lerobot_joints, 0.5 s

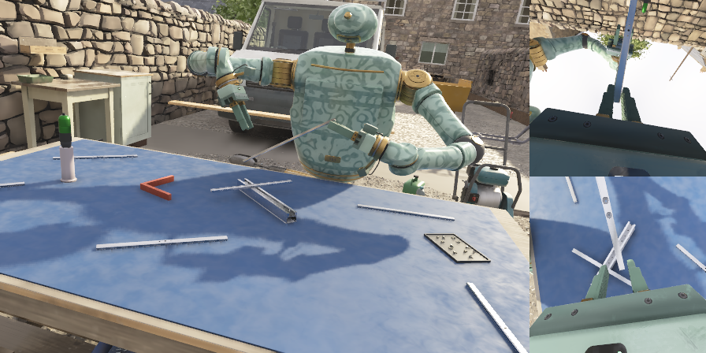R joints 105 68 -88 109 -90 81 -75, 493 -240 237, 11 53 -84, 99 -3 11, 34. L joints 62 38 -64 94 -22 55 54, 498 14 272, -6 -95 30, 99 -3 10, 14. Torso joints 258. Base. Camera 1591 111 457, -92 -24 -31, -27 96 9
{"right_j1.pos": 104.8, "right_j2.pos": 67.5, "right_j3.pos": -87.7, "right_j4.pos": 108.8, "right_j5.pos": -89.7, "right_j6.pos": 81.4, "right_j7.pos": -75.0, "right_grip.pos": 31, "left_j1.pos": 61.7, "left_j2.pos": 37.7, "left_j3.pos": -64.1, "left_j4.pos": 93.9, "left_j5.pos": -22.0, "left_j6.pos": 54.8, "left_j7.pos": 54.2, "left_grip.pos": 12, "t1.pos": 257.7, "forward.pos": 0.0, "left.pos": 0.0, "turn_left.pos": 0.0}

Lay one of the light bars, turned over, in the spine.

{"right_j1.pos": 106.7, "right_j2.pos": 63.7, "right_j3.pos": -91.1, "right_j4.pos": 110.2, "right_j5.pos": -99.6, "right_j6.pos": 84.8, "right_j7.pos": -69.3, "right_grip.pos": 31, "left_j1.pos": 61.6, "left_j2.pos": 37.7, "left_j3.pos": -64.0, "left_j4.pos": 93.8, "left_j5.pos": -22.0, "left_j6.pos": 54.9, "left_j7.pos": 54.1, "left_grip.pos": 0, "t1.pos": 257.7, "forward.pos": -0.1, "left.pos": 0.0, "turn_left.pos": 0.0}
